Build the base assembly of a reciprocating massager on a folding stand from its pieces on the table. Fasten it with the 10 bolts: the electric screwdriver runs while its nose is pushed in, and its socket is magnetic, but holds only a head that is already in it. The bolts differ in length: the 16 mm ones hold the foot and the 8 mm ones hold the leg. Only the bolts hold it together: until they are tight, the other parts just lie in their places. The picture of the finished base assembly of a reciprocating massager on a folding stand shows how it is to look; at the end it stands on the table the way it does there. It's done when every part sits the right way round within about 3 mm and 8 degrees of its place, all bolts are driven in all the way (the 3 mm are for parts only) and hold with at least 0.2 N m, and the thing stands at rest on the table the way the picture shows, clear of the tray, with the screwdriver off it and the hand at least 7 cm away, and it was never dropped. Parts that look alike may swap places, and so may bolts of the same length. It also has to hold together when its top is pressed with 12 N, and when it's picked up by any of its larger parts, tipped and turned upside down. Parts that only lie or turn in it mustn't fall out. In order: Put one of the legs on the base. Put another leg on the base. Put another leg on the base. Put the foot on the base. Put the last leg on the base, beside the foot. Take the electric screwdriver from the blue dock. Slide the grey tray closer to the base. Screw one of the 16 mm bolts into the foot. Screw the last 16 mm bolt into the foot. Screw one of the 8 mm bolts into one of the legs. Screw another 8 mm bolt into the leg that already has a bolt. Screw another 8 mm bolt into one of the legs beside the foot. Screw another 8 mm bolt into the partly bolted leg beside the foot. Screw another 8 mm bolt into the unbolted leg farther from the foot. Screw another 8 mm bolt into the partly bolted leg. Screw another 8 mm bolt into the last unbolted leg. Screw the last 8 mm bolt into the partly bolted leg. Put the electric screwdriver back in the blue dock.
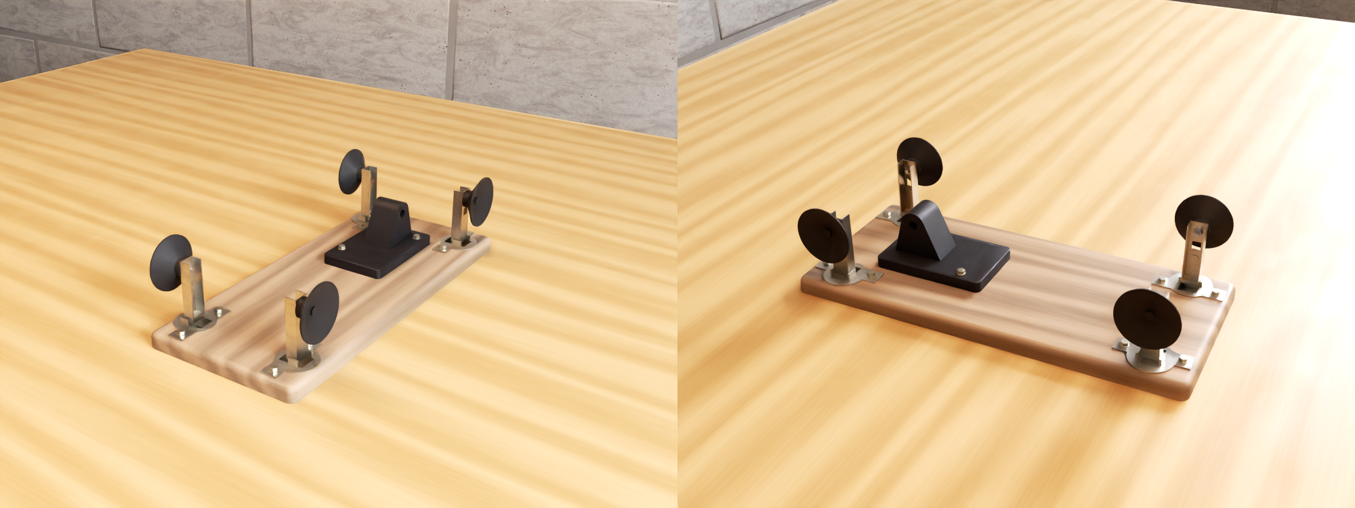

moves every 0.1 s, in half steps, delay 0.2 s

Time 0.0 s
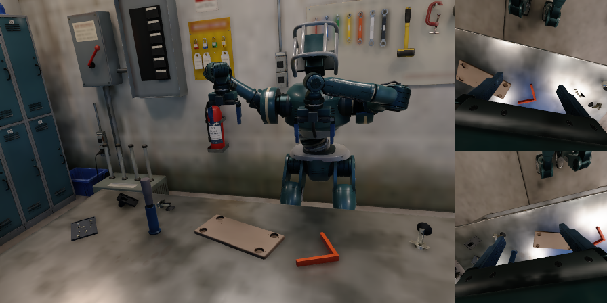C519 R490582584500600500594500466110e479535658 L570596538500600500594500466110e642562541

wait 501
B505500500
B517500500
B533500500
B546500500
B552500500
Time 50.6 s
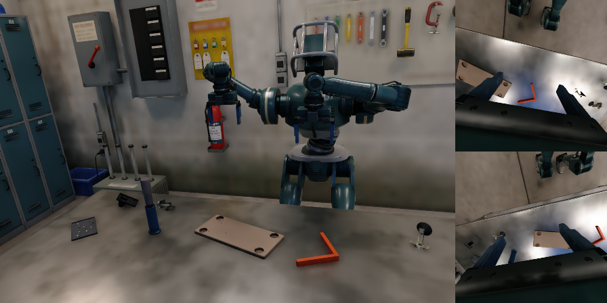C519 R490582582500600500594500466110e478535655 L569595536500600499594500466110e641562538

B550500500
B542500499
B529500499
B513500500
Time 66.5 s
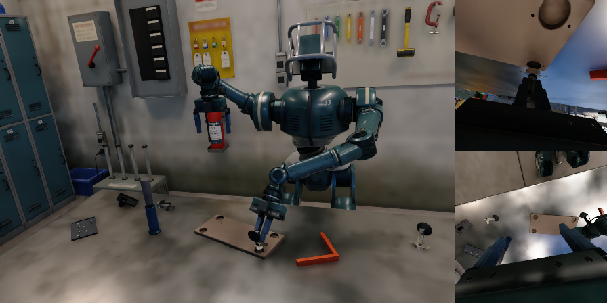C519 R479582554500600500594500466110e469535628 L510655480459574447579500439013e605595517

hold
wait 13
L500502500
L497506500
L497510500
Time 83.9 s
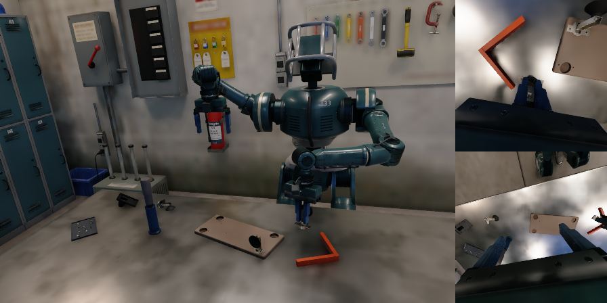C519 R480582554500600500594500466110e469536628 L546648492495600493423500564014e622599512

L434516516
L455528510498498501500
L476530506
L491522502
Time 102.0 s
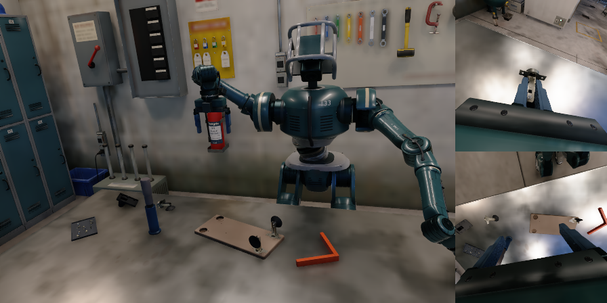C519 R480582554500600500594500466110e469536628 L676664440582556489487500401014e649603512

L479464518517508504500
L460468533536518511500
L442476546551528516500
L427484556563538520500
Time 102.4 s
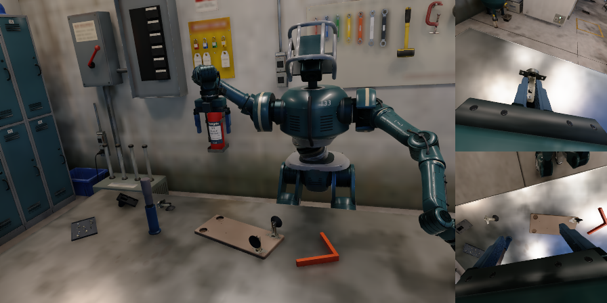C519 R480582554500600500594500466110e469536628 L673658442581557490483506402014e655597511

L421490564568544523500
L418492567569550527500
L418494567566552530500e515478502
Re500500500 L413494568562554531500
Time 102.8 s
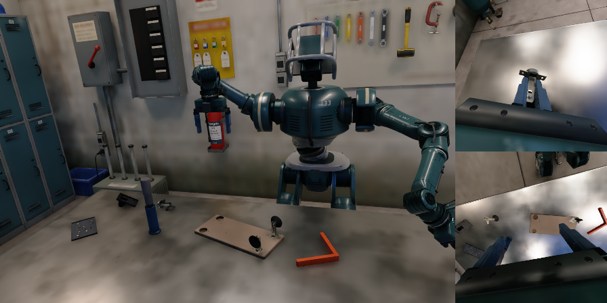C519 R480582554500600500594500466110e469536628 L658654454570571497454542422014e662590512

L412492569559558534500e507490502
L412488567554560538500
L415492567551562537500
L414490562546564540500
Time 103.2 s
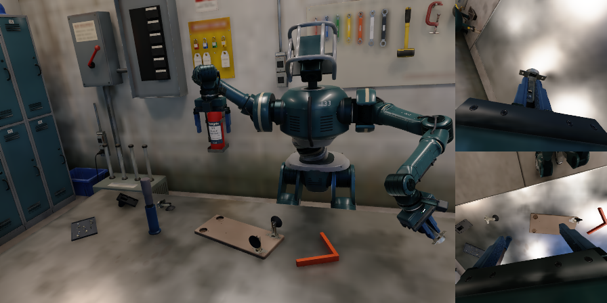C519 R480582554500600500594500466110e469536628 L640652468553585508420553472014e664586512

L414492562541564541500
L420492560536562541500
L429494552529556539500
L446496539521540530500
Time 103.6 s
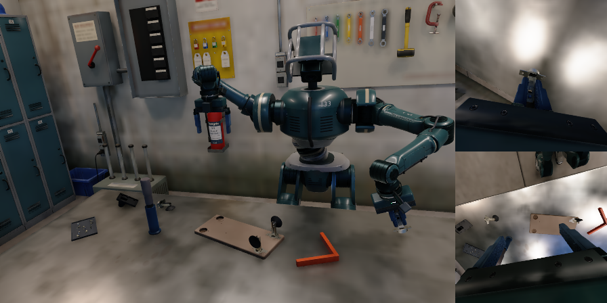C519 R480582554500600500594500466110e469536628 L621650482533593518408527530014e665587513

L466498522513524518500
L482502510505512509500
hold
L500500500
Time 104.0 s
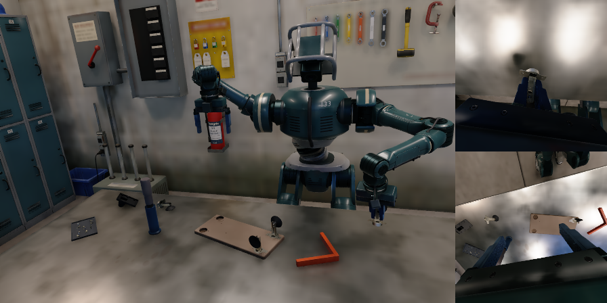C519 R480582554500600500594500466110e469536628 L610649490519595525420501560014e665588513

hold
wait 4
B500498500
B500495500
B500492500
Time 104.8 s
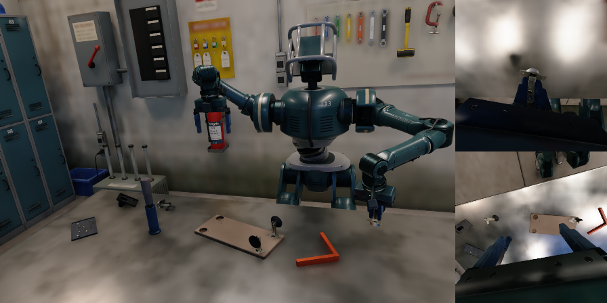C519 R480582554500600500594500466110e469536628 L609649491518595525421500561014e664589513

B500489500
B500487500
B500485500
B500483499
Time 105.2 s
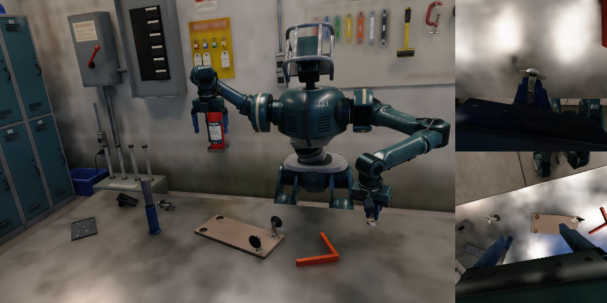C519 R477582556500600500594500466110e466536629 L606649492518595525421499561014e662589514

B500481499
B500479500
B500477500
B500475500
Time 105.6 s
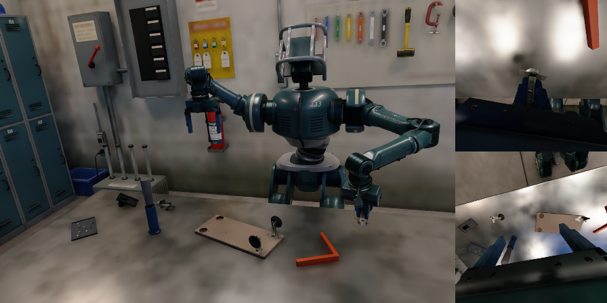C519 R469582558500600500594500466110e459536632 L599649494518595525421500561014e654589516

B500472499
B500470499
B500469500
B501468500
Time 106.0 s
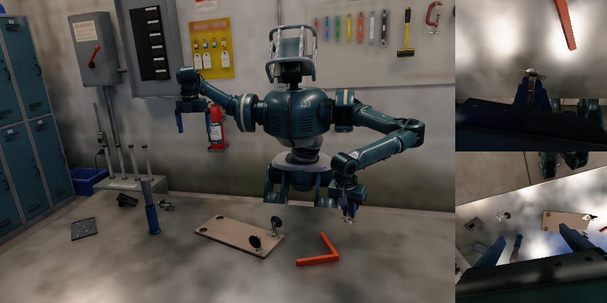C519 R459582562500600500594500466110e448536636 L588649498518595525421499561014e644589520

B501467499
B500465499
B500464500
B500463500
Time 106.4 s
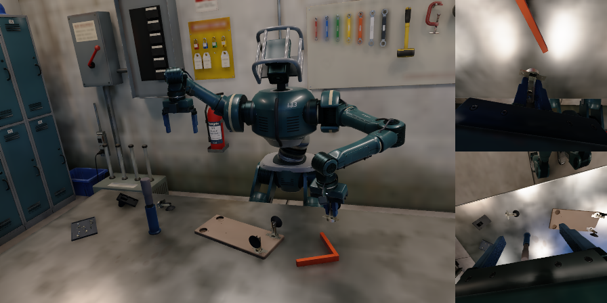C519 R445582567500600500594500465110e435536640 L575649503519595524421500562014e630589524

B500463499
B500462499
B500461499
B500460499
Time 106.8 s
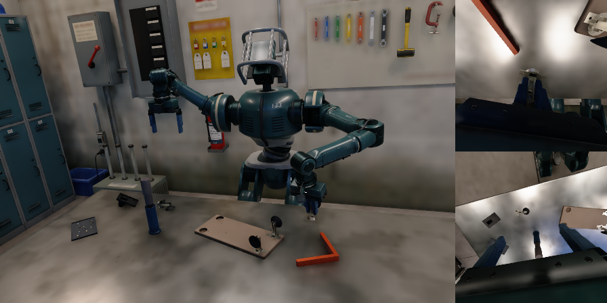C519 R430582573500600500594500465110e420536646 L559649508519595524421500562014e615589530

B500461500
B500461500
B500461499
B500461499
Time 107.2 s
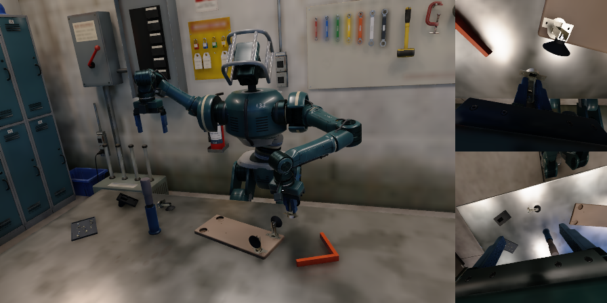C519 R413582579500600500594500465110e403536653 L542649514519595524421500562014e598589536

B500461499
B501462500
B501463500
B500464499
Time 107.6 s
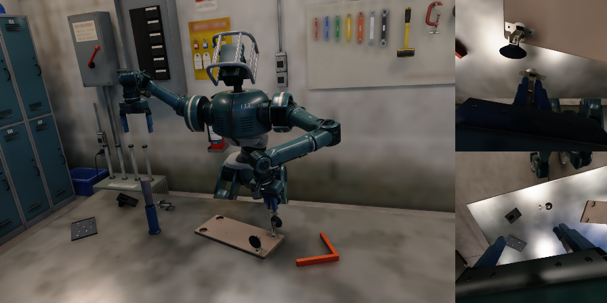C519 R397582585500600500594500465110e387536659 L526649520519595524422500562014e582589542

B500465499
B500466499
B500467500
B500469500
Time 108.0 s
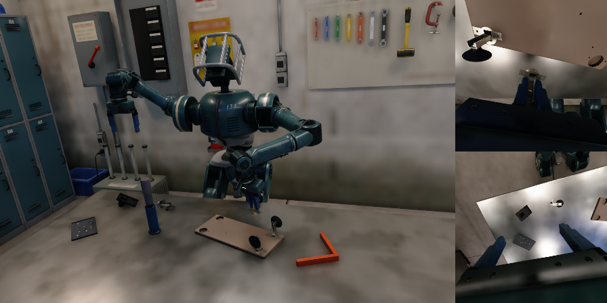C519 R382582591500600500594500465110e372536665 L510649526519595524422500562014e566589547

B500471500
B500472499
B500474499
B500476500
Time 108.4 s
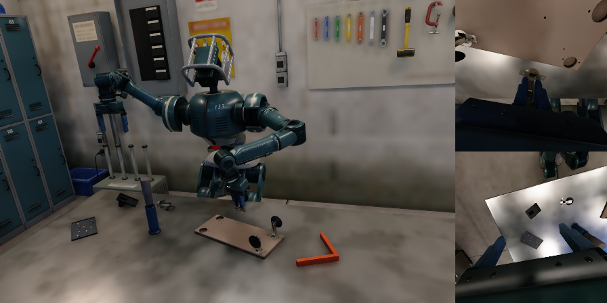C519 R369582596500600500594500465110e359536669 L497649530519595524422500562014e553589552

B500478500
B500480500
B500482499
B500485499
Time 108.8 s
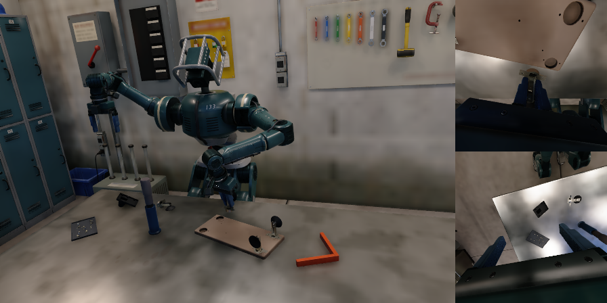C519 R358582600500600500594500465110e349536673 L487649534519595524422500562014e543589556

B500487500
B500489500
B500492500
B500495500
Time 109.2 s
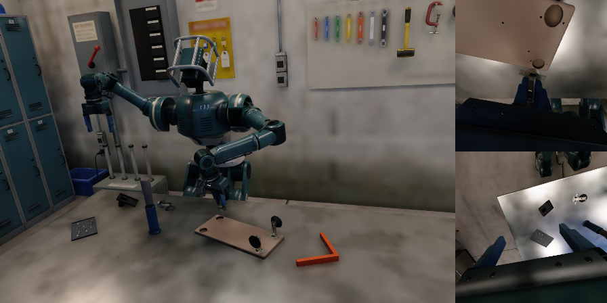C519 R352582602500600500593500464110e342536676 L480649537519595524422500562014e536589558

B500497500
hold
hold
hold
